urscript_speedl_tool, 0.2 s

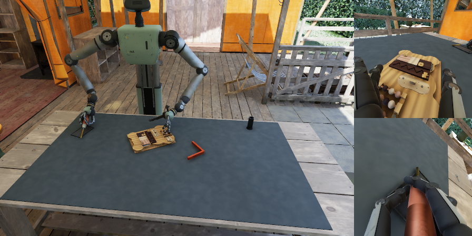R -700 937 1463, -4 55 -84, -80 -52 -30, 24, tips 0 -12 142, 23 -9 143, 0 30 148, -23 -2 145. L -147 893 1403, -70 21 -69, -70 0 71, 126, tips 0 76 145, 23 -102 130, 0 -74 147, -23 -102 129. Base. Camera 987, 0 52 86, 100 0 0

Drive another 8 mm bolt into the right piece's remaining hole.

speedl(in_tool([0.008, 0.001, 0.006, 0.05, 0.02, 0.71]), a=5) # right
rq_move(236) # right
set_thumb([0.000, 0.000, 0.000]) # right
set_index([0.000, 0.000, 0.000]) # right
set_middle([0.000, 0.000, 0.000]) # right
set_ring([0.000, 0.000, 0.000]) # right
speedl(in_tool([0.000, 0.000, 0.000, 0.00, 0.00, 0.00]), a=5) # left
rq_move(0) # left
set_thumb([0.000, 0.000, 0.000]) # left
set_index([0.000, 0.000, 0.000]) # left
set_middle([0.000, 0.000, 0.000]) # left
set_ring([0.000, 0.000, 0.000]) # left
set_base([0.000, 0.000, 0.00])
